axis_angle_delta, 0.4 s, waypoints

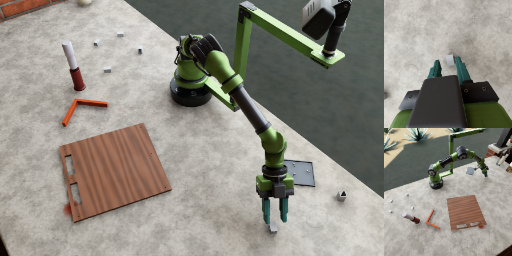R 167 603 45, 30 48 -82, 85 -53 0, 38. Camera 659 857 970, -41 -54 -74, -79 61 0

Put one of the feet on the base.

position: 0.8 0.5 -2.5
